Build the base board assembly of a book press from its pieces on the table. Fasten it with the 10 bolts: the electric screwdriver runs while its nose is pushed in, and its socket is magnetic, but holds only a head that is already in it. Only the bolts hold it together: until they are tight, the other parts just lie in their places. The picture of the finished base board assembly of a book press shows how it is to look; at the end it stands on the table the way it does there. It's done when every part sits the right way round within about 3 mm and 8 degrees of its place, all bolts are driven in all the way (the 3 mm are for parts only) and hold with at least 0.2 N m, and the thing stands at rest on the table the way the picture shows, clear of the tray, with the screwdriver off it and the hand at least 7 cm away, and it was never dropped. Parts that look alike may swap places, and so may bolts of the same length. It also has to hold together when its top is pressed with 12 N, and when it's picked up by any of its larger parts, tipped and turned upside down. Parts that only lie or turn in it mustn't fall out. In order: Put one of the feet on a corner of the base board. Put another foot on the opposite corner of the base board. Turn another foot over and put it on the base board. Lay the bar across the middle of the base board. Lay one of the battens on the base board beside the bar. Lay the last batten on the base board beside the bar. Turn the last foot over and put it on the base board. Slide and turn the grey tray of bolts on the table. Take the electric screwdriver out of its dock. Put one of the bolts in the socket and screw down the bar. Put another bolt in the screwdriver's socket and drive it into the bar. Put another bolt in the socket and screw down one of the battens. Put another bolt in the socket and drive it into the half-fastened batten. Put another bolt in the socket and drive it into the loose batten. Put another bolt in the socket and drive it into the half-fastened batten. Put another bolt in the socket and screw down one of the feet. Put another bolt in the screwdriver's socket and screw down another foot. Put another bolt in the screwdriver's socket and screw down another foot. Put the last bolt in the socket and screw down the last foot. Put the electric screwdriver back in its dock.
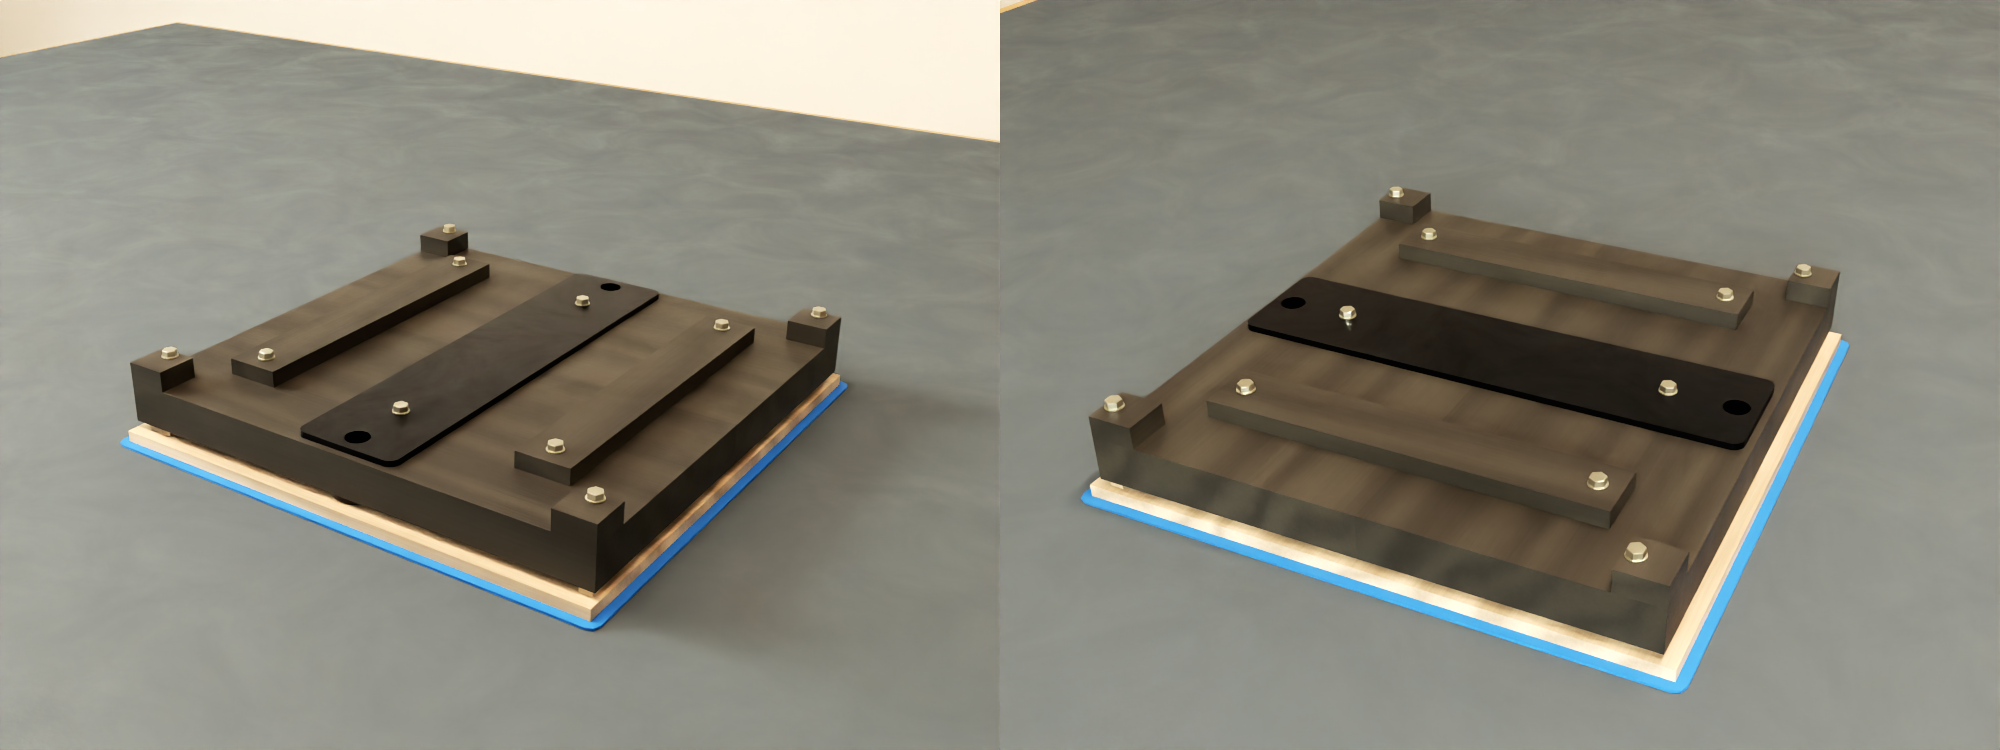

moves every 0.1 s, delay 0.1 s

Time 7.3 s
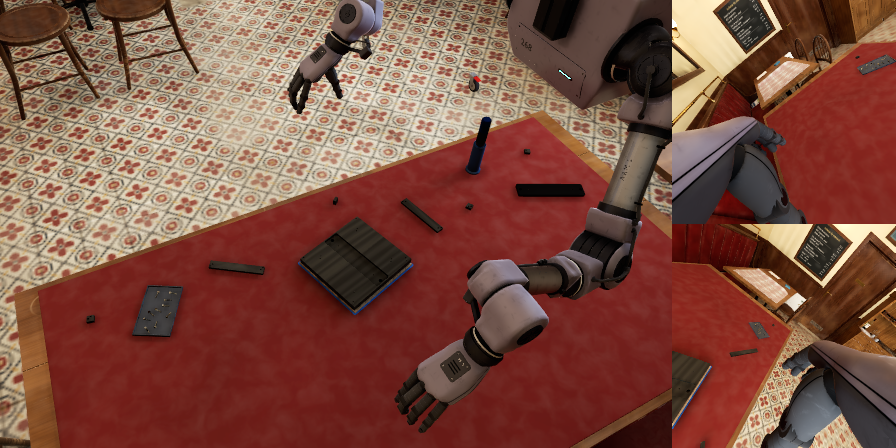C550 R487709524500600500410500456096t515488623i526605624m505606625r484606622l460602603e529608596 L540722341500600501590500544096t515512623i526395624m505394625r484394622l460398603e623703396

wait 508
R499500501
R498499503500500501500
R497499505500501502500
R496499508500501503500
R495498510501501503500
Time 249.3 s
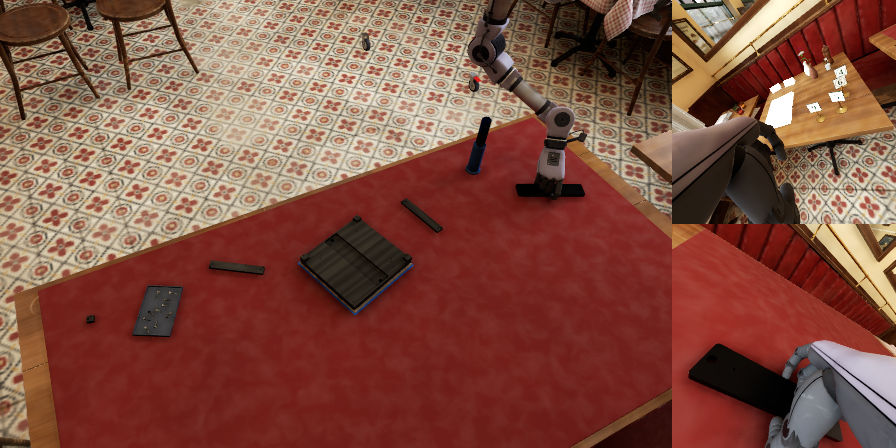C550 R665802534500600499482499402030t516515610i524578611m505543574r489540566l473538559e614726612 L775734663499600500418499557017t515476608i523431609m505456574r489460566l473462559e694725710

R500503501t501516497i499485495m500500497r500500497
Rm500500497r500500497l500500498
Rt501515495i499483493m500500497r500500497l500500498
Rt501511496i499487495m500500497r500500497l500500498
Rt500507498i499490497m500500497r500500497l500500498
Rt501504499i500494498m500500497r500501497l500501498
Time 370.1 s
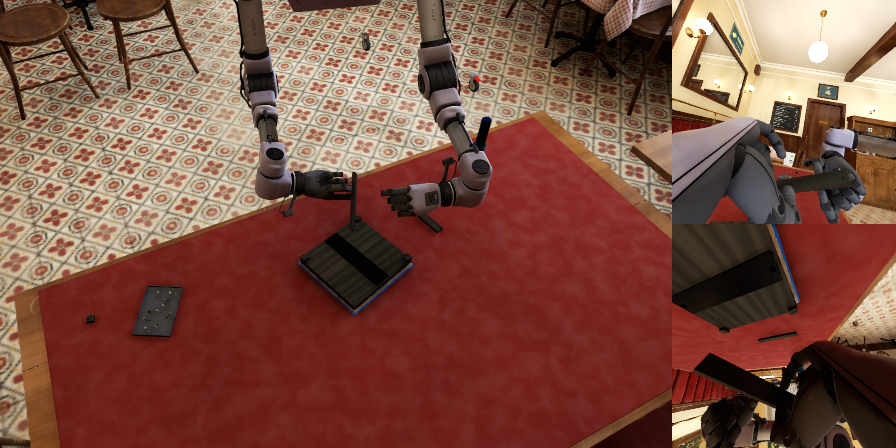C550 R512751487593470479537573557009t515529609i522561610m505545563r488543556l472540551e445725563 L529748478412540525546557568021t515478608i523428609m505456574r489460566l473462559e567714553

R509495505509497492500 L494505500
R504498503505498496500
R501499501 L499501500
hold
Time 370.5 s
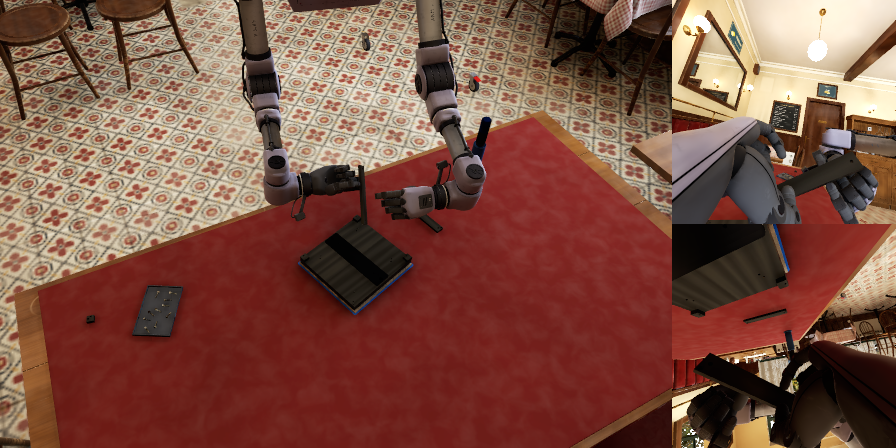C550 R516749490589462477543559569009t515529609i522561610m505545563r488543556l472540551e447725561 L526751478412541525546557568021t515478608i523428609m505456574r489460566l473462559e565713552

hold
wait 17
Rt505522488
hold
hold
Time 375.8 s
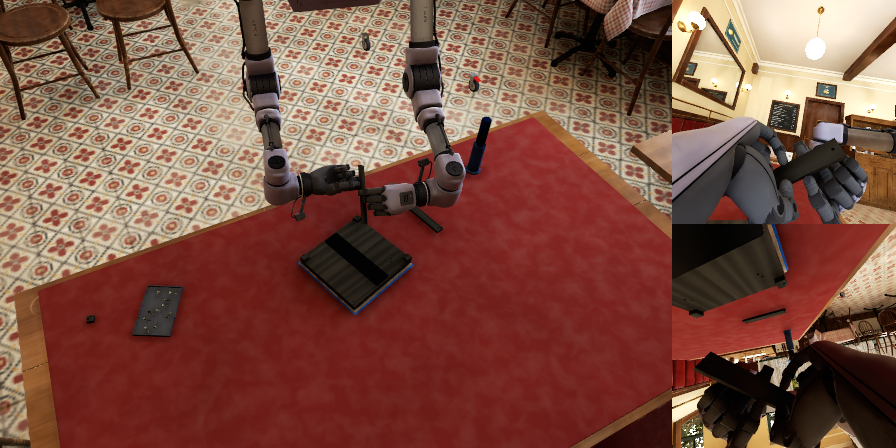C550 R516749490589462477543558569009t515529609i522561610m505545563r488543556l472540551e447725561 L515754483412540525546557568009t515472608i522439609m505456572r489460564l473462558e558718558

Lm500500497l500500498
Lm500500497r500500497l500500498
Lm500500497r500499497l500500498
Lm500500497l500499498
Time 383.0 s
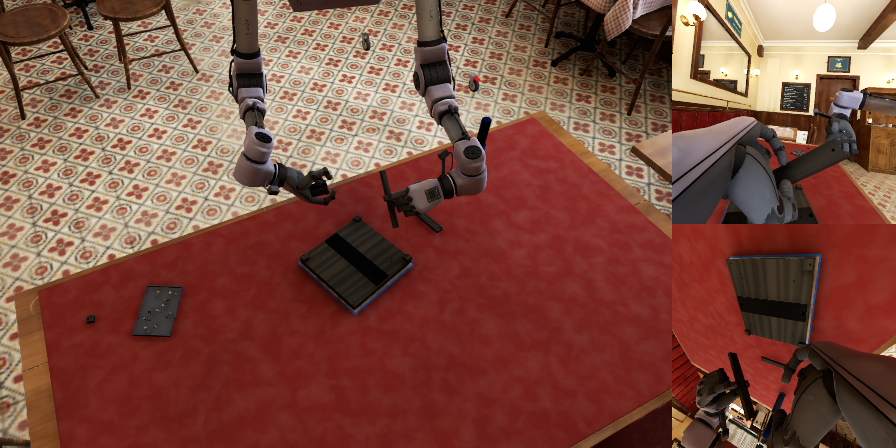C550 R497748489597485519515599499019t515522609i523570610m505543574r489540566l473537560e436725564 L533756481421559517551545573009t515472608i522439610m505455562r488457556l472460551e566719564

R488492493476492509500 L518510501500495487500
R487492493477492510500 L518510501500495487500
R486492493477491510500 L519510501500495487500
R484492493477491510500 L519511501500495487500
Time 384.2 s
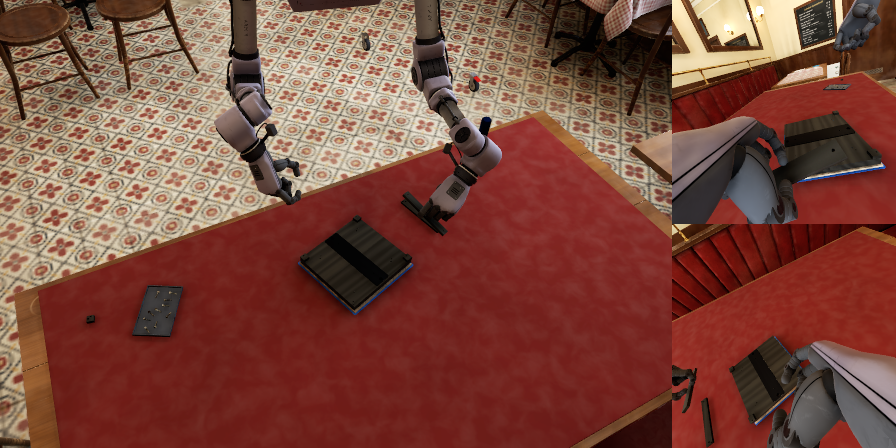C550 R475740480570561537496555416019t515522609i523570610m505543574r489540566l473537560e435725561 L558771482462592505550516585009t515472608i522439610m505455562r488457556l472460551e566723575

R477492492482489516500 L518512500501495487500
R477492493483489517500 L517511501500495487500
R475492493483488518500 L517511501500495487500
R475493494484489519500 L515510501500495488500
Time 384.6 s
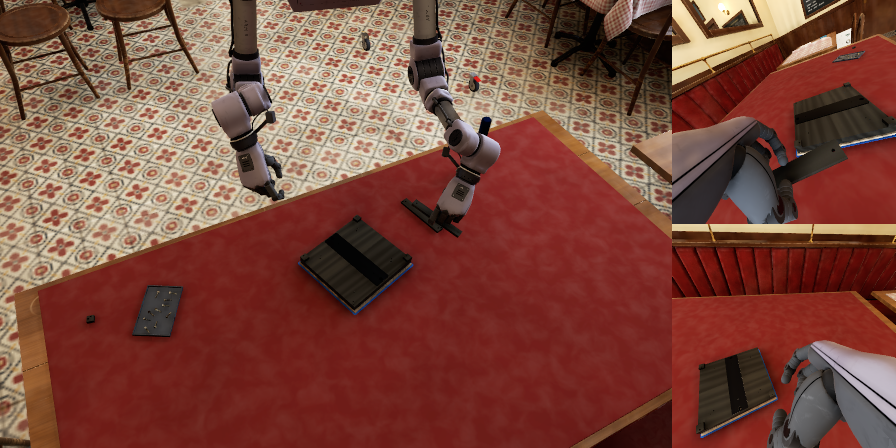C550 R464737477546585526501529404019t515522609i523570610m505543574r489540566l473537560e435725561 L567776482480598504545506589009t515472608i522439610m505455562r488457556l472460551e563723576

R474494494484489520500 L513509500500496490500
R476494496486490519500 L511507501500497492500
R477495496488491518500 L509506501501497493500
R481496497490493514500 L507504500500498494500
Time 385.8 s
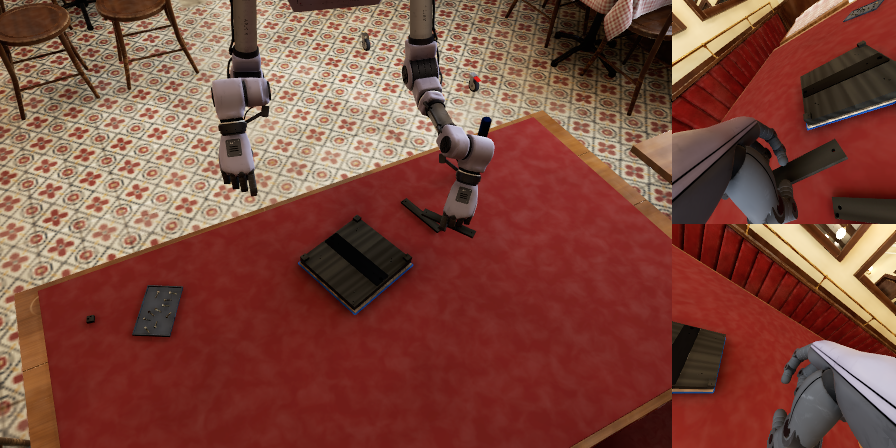C550 R445734472500600500519500402019t515522609i523570610m505543574r489540566l473537560e435725565 L576781482501600503537496593009t515472608i522439610m505455562r488457556l472460551e559724577

B496490482
B491480464
B487471449
B484466440
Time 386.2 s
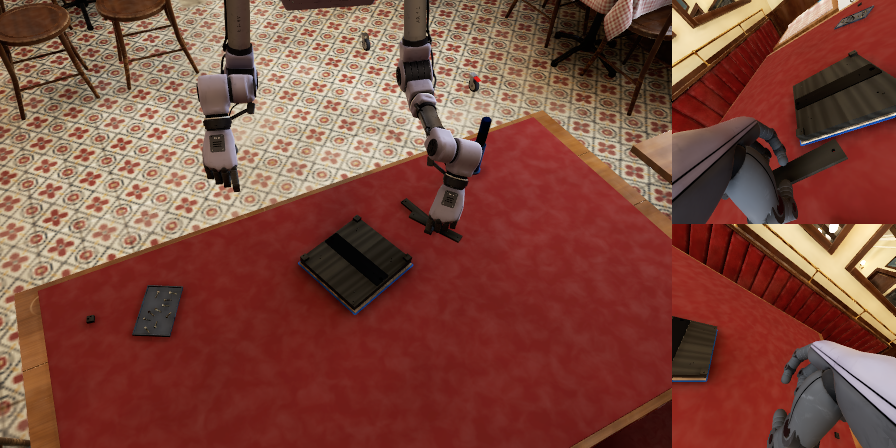C550 R431734478500600500512500401019t515522609i523570610m505543574r489540566l473537560e429725570 L562781478502600503544496590009t515472608i522439610m505455562r488457556l472460551e554724575

B485467442
B487471450
B491479463
R501500499 B495490481
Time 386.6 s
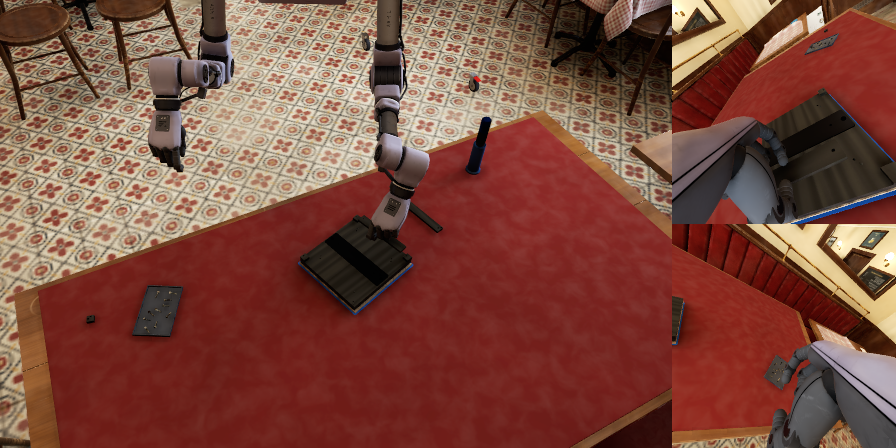C550 R397734494500600500495500400019t515522609i523570610m505543574r489540566l473537560e410725586 L526781473502600503558496581009t515472608i522439610m505455562r488457556l472460551e534724569

hold
hold
hold
hold
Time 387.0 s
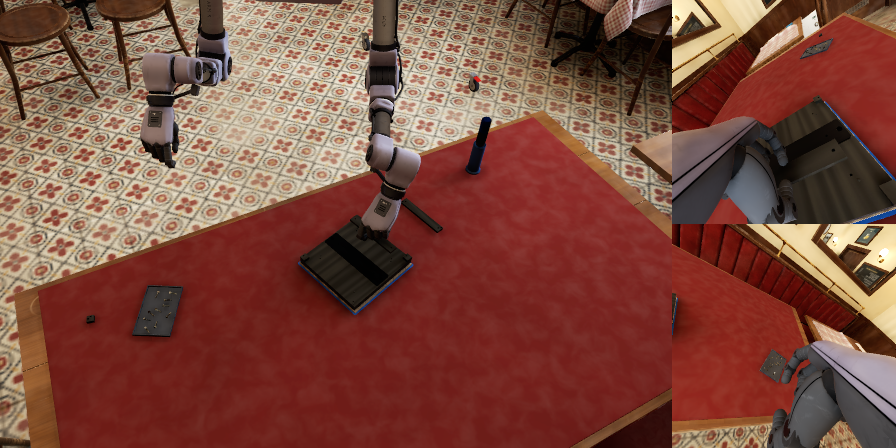C550 R394734496500600500493500400019t515522609i523570610m505543574r489540566l473537560e407725589 L524781472502600503560496580009t515472608i522439610m505455562r488457556l472460551e531724568

hold
hold
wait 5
L500501500
L499506500t504483492
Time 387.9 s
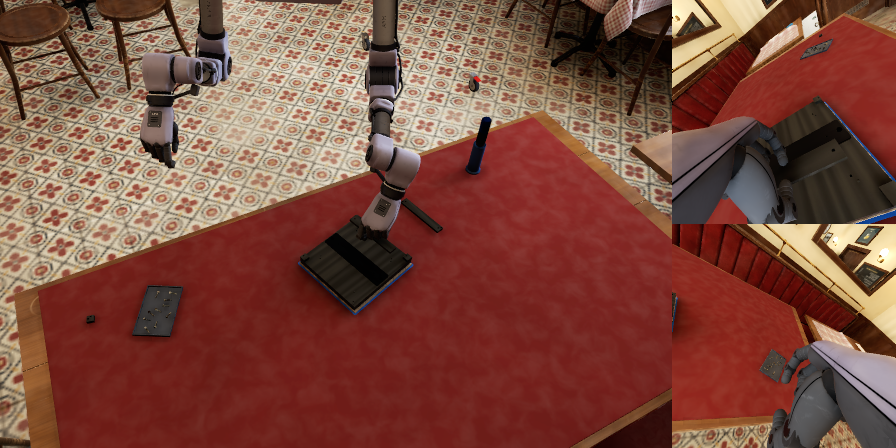C550 R394734496500600500493500400019t515522609i523570610m505543574r489540566l473537560e408725589 L523781472502600503560496580009t515472608i522439610m505455562r488457556l472460551e531724568

L499512499
L499517499
L500518500
L500515500
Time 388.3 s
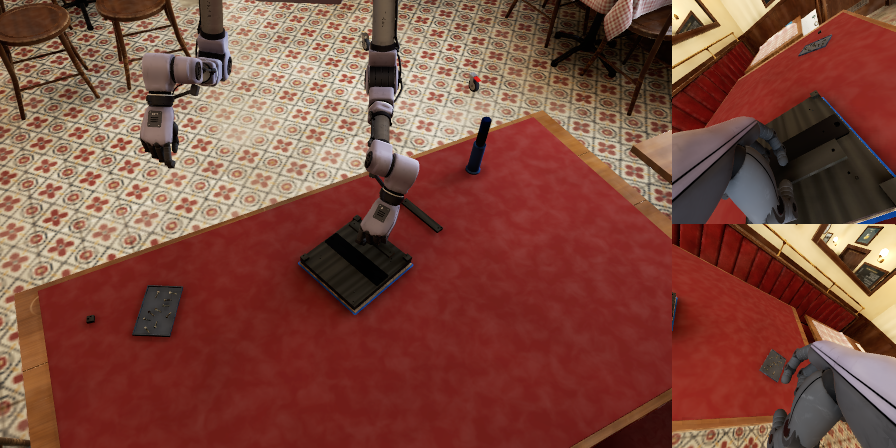C550 R394734496500600500493500400019t515522609i523570610m505543574r489540566l473537560e408725589 L523786472502600503560496580009t515472608i522439610m505455562r488457556l472460551e531724567

L500511500
L500506500
hold
hold
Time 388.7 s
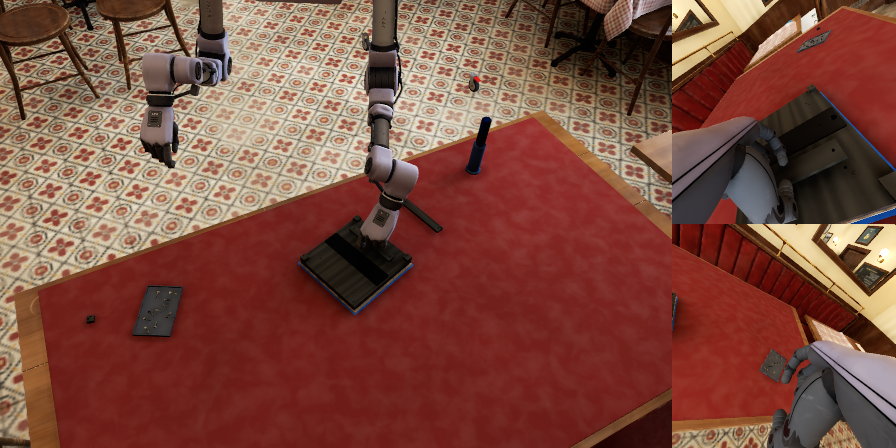C550 R394734496500600500493500400019t515522609i523570610m505543574r489540566l473537560e408725589 L523791472502600503560496580009t515472608i522439610m505455562r488457556l472460551e531723566

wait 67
Lt503483492
L503503503
L505505505500501499500
L505506506
L504506505501500499500
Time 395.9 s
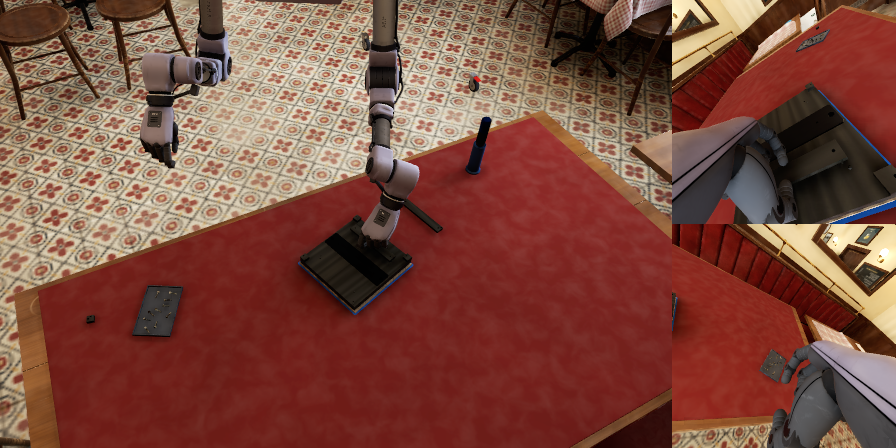C550 R394734496500600500493500400019t515522609i523570610m505543574r489540566l473537560e408725589 L524792473503600503560496580009t515472608i522439610m505455562r488457556l472460551e531724567

L502505503501500499500
L501503500
L500502499
L500502499
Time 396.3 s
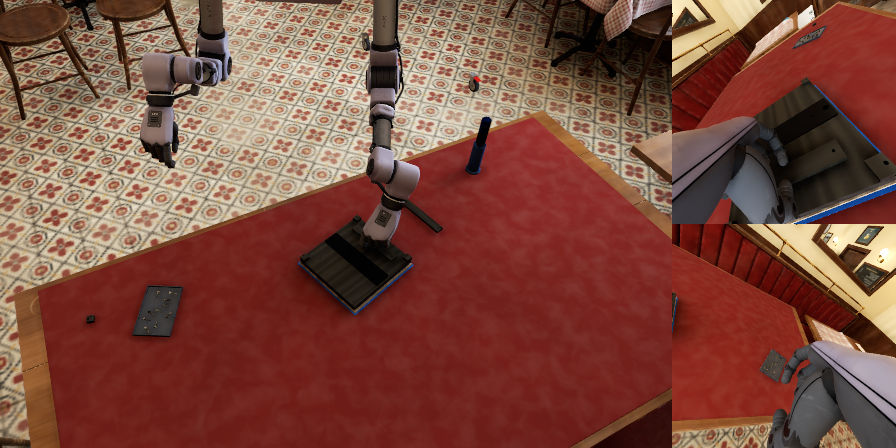C550 R394734496500600500493500400019t515522609i523570610m505543574r489540566l473537560e408725589 L525794475504600504561495579009t515472608i522439610m505455562r488457556l472460551e532724568

L499502500
L499502500
hold
L500501500
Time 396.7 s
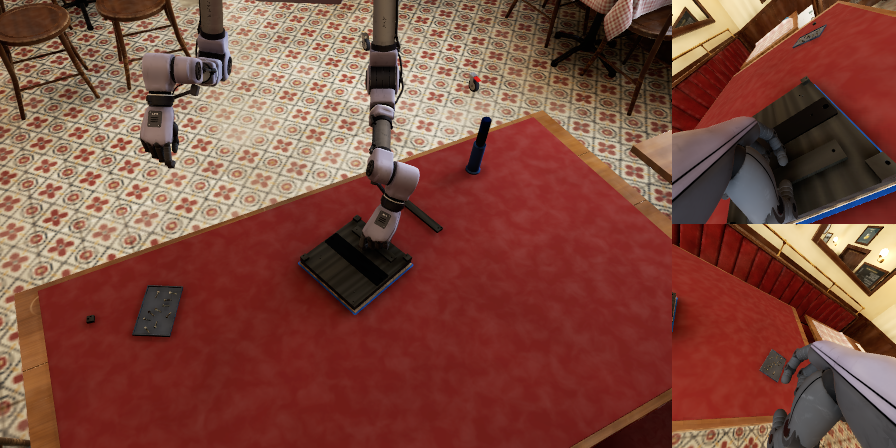C550 R394734496500600500493500400019t515522609i523570610m505543574r489540566l473537560e408725589 L525795474504600504560495579009t515472608i522439610m505455562r488457556l472460551e531724567

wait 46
L500499500
hold
L500499500500499500500
L500500501
L500501501
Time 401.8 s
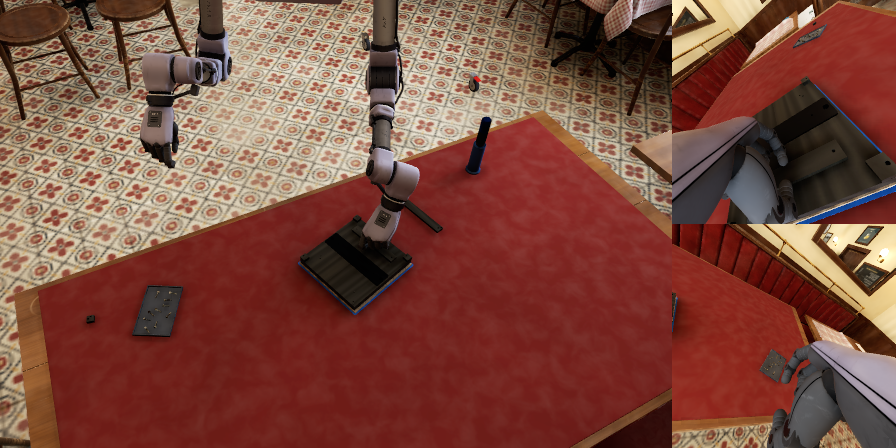C550 R394734496500600500493500400019t515522609i523570610m505543574r489540566l473537560e408725589 L525795475504600504560495580009t515472608i522439610m505455562r488457556l472460551e531724567

L500502500
hold
hold
hold
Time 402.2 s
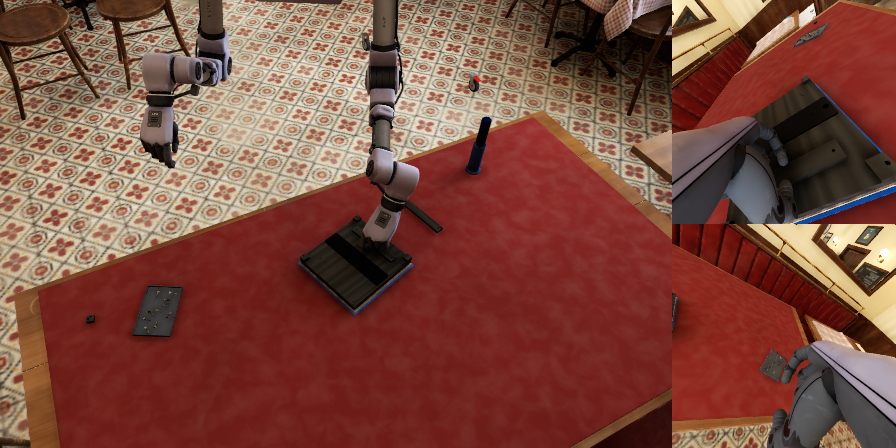C550 R394734496500600500493500400019t515522609i523570610m505543574r489540566l473537560e408725589 L525795475504600504560495580009t515472608i522439610m505455562r488457556l472460551e531724568

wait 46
Lt502486494i499513492
Lt501495498i500505497
Lt500501500i500499500
hold
Lt500501500i500499500
Lt500502500i500499500
Lt500504500i500497500
Lt500506500i501492500m500501503r500501502l500501502
Li501492500m500501506r500501505l501502505
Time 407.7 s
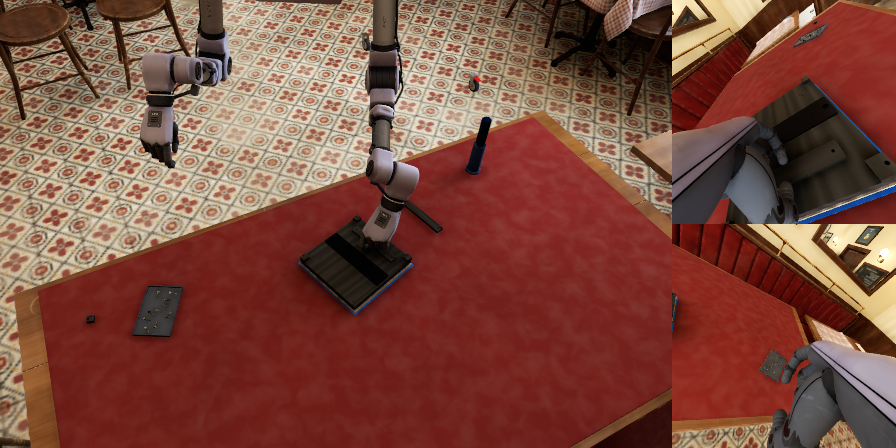C550 R394734496500600500493500400019t515522609i523570610m505543574r489540566l473537560e408725589 L525795475504600504560495580013t515474608i522437610m505455562r488457556l472460551e531724568

Lt501502500r500501506l501503506
Lm500500506r500501506l500501505
Lm500500505r500501505l500500504
Lm500501505
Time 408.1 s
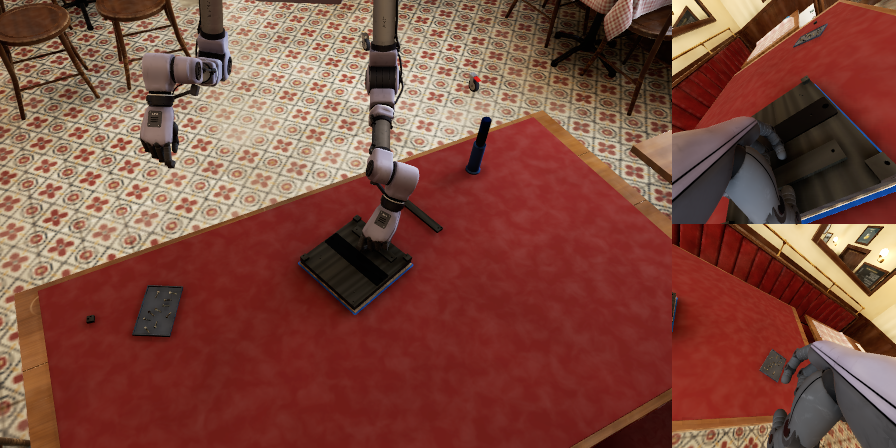C550 R394734496500600500493500400019t515522609i523570610m505543574r489540566l473537560e408725589 L525795475504600504560495580021t515478608i523429610m505456569r489459562l473463557e531724568

hold
Lr500500501
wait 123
Lt500499500i500501500
L500495500t500498500i500502499
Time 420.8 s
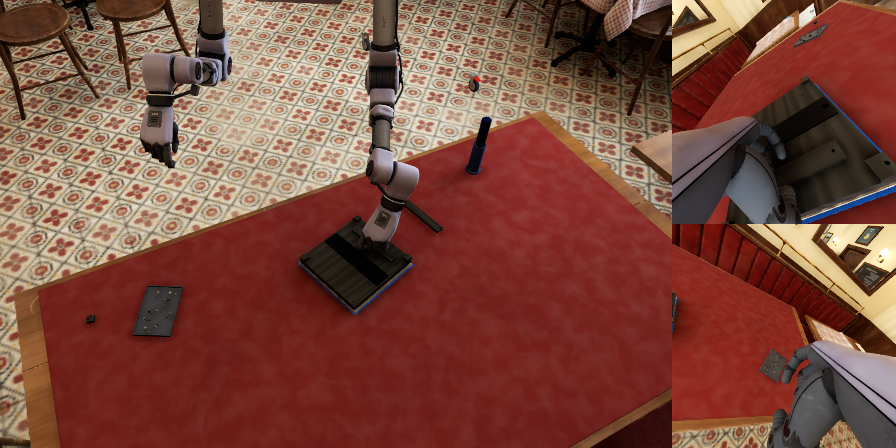C550 R394734496500600500493500400019t515522609i523570610m505543574r489540566l473537560e408725589 L525795475504600504560495580020t516478608i523429610m505457574r489460566l473462559e531724568

L500489500t500495499i499505498m500500498r500500498l500500498
L501481501t500499500i500501500m500499500r500501500l500500501
L503476502i500499501r500500501l500500501
L517479509500501500500t500502501m500500501
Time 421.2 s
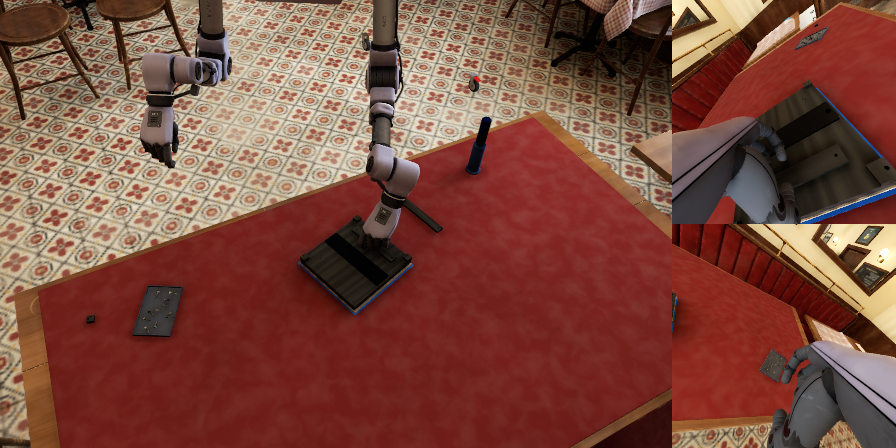C550 R394734496500600500493500400019t515522609i523570610m505543574r489540566l473537560e408725589 L525791475504600503560495580015t516475608i523433609m505457573r489460565l473462558e532724569

L532486517499502501500
L542494524
L545499525499502501500
L544500524499502502500
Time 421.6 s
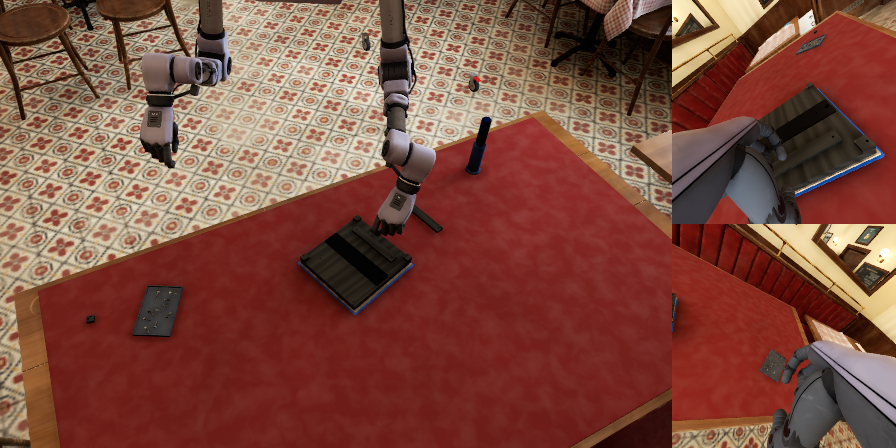C550 R394734496500600500493500400019t515522609i523570610m505543574r489540566l473537560e407725589 L537784481503600502561496579018t516477609i523431610m505457574r489460566l473462560e544724577

L544500525500502502500
L544500525500502501500
L543501524499502501500
L539504521499502502500
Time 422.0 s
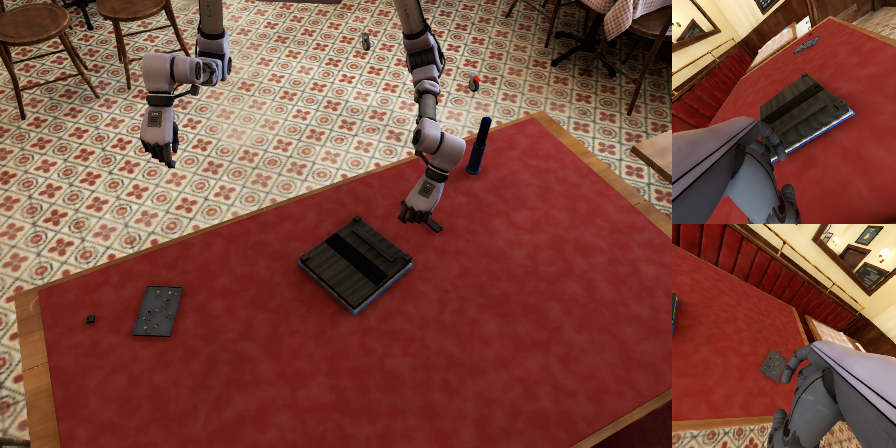C550 R394734496500600500493500400019t515522609i523570610m505543574r489540566l473537560e407725589 L556784492502600501564498577018t516477609i523431610m505457574r489460566l473462560e565718587

L533507518
L519511511
L506514504
L499510500
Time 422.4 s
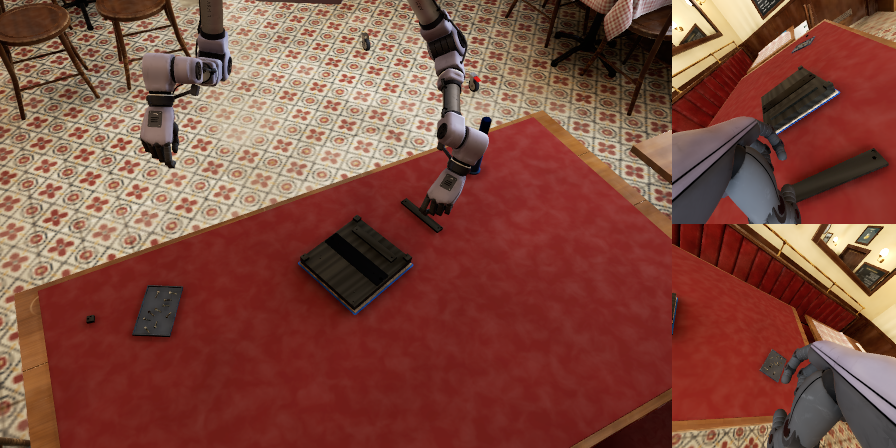C550 R394734497500600500493500400019t515522609i523570610m505543574r489540566l473537560e407725589 L570787499500600500565500576018t516477609i523431610m505457574r489460566l473462560e577711591

hold
hold
hold
hold
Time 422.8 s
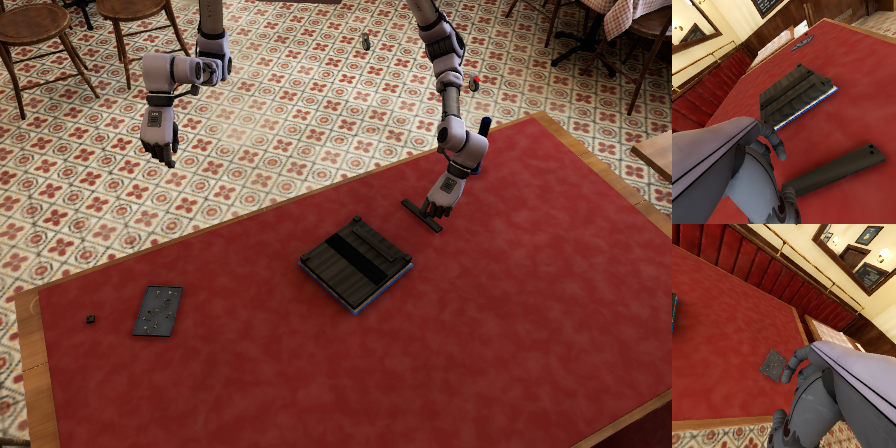C550 R394734496500600500493500400019t515522609i523570610m505543574r489540566l473537560e408725589 L570789499500600500565500576018t516477609i523431610m505457574r489460566l473462560e576712591

hold
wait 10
L499503501
L498509503
L497515505
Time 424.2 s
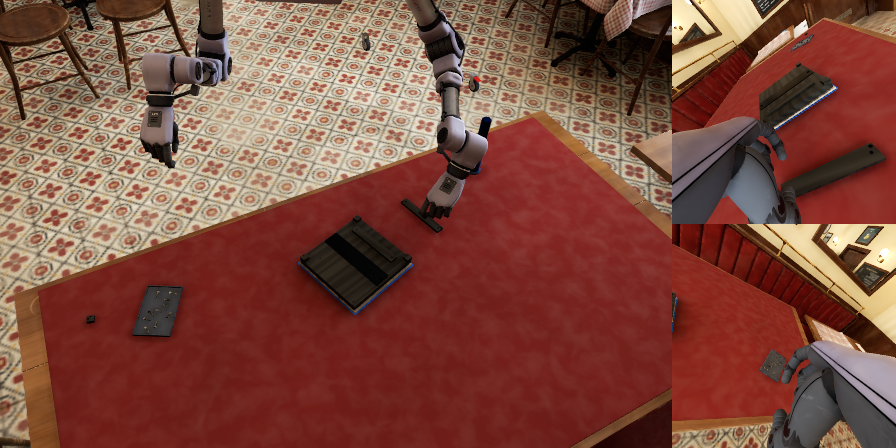C550 R394734496500600500493500400019t515522609i523570610m505543574r489540566l473537560e408725589 L569790500500600500565500576018t516477609i523431610m505457574r489460566l473462560e576712591

L495519505
L496519505
L497516503
L500511501
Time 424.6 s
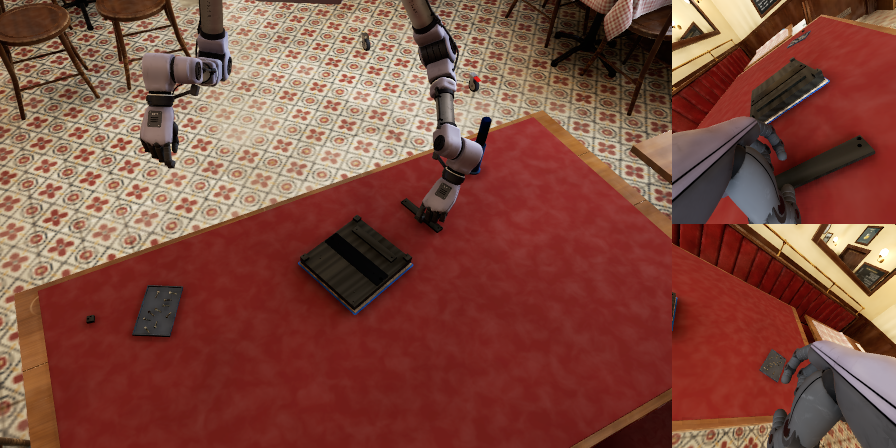C550 R394734496500600500493500400019t515522609i523570610m505543574r489540566l473537560e408725589 L567798502500600500565500576018t516477609i523431610m505457574r489460566l473462560e572715590

L500508500
L500506500
L500505500
L500504500t500496500i500503500
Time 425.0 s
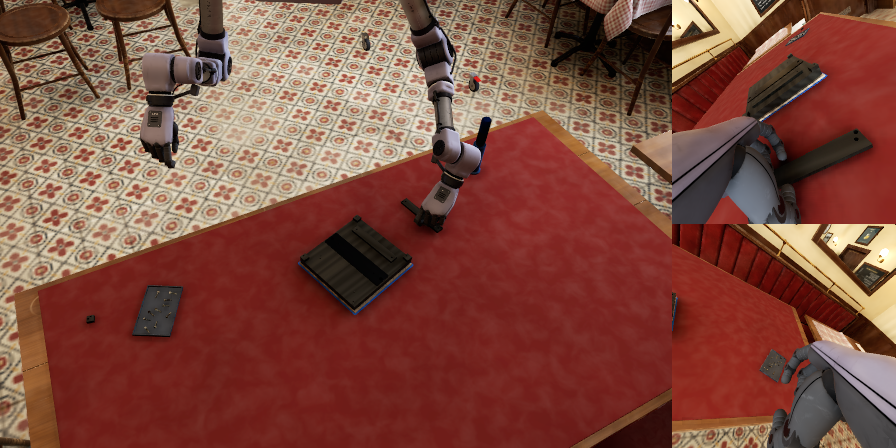C550 R394734496500600500493500400019t515522609i523570610m505543574r489540566l473537560e408725589 L567802502500600500565500576018t516477609i523431610m505457574r489460566l473462560e570716589

Lt500495500i500505500
Li500505500
Li500505500
Lt500499500i500505500
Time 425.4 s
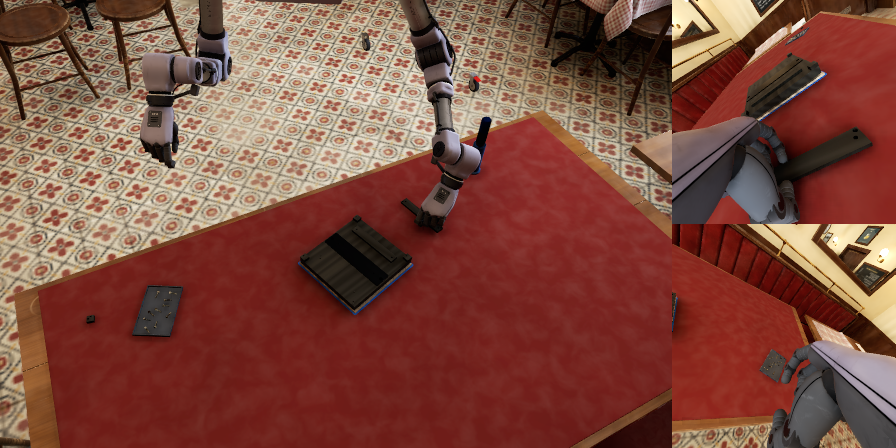C550 R394734496500600500493500400019t515522609i523570610m505543574r489540566l473537560e408725589 L567802502500600500565500576012t516473609i523435610m505457574r489460566l473462560e569716588

Lt500498500i500501500
Lt500496498i499506497m500500499r500500499l500500499
Lt501488494i499513492m500500497r500500497l500500497
Lt503481490i499519488
Lt503481491m500500497r500500497l500500498
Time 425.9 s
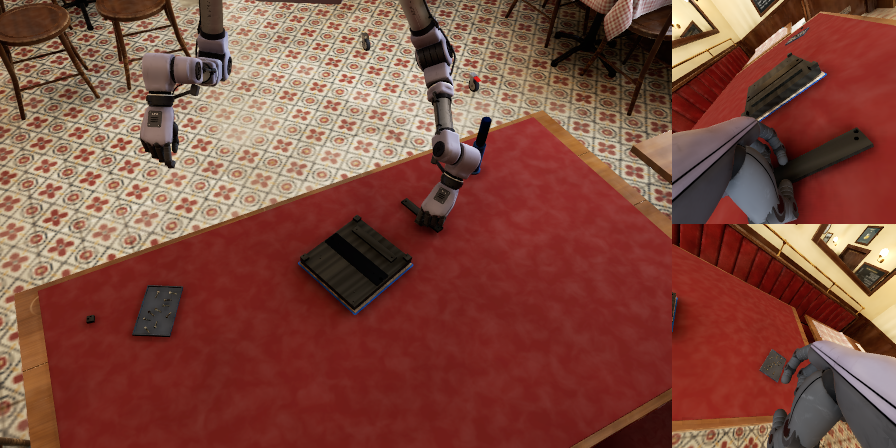C550 R394734496500600500493500400019t515522609i523570610m505543574r489540566l473537560e408725589 L567802502500600500565500576009t515471608i522439609m505457573r489460565l473462558e569716588

Lt503479490i498521487m500500497r500500497l500500498
Lm500500497r500500497l500500498
Lm500500497r500500497l500500498
Lm500500497r500499497l500499498
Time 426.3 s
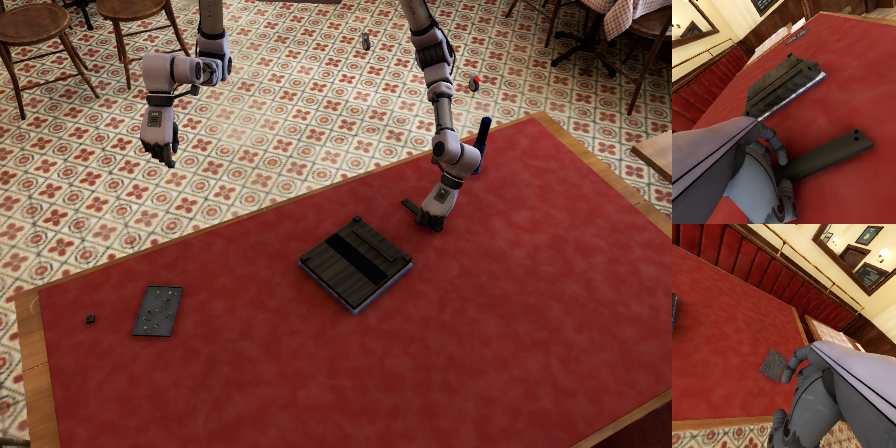C550 R394734496500600500493500400019t515522609i523570610m505543574r489540566l473537560e408725589 L567802502500600500565500576008t515471608i522439610m505456569r489460561l473462555e569716588

Lm500500497l500499498
Lm500500497r500499497l500499498
R501500500500500499500t500499500i500501500 L500499501r500499498l500499498
R503500498499500497500 L500494501m500499498
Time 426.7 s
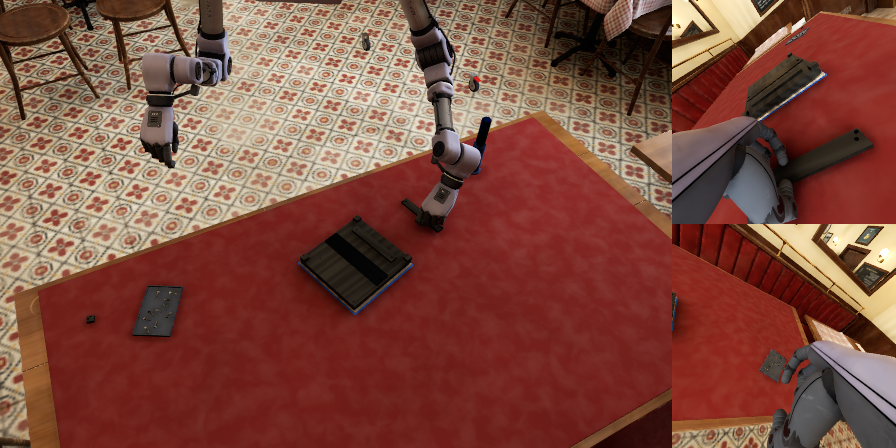C550 R394734496500600500493500400019t515522609i523570610m505543574r489540566l473537560e408725589 L567802502500600500565500576008t515471608i522439610m505456565r488459558l473461553e569716588

R505501497499499495500 L500488500r500499499l500499499
R507502495498499492500 L500484499m500499499
R509502493497499489500 L499478499
R511502492496498487500 L497470499500500502500
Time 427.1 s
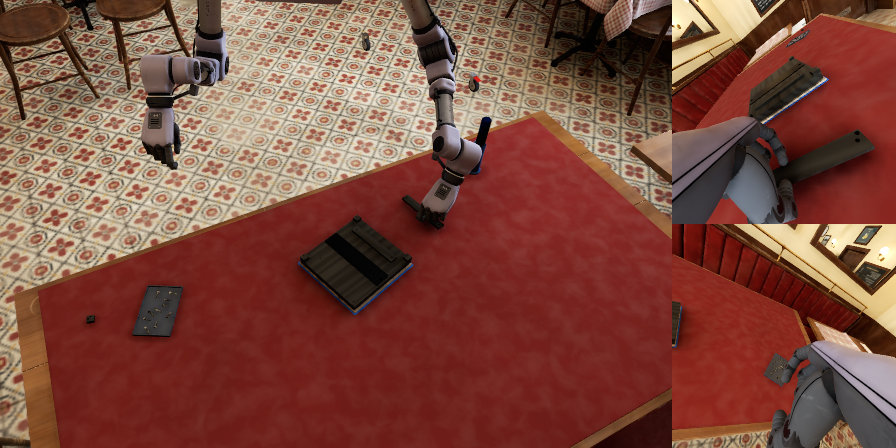C550 R396734495506600499494499400021t515522609i523571610m505543574r489540566l473537560e405725590 L567799502500600500565500576009t515471609i522439610m505455563r488457556l472460551e571715590

R514503491495498485500 L491464496501500504500
R516503490495498483500 L479467490502499509500
R515504489495498482500 L467473485504498514500
R514504489495498482500 L460480482504498516500
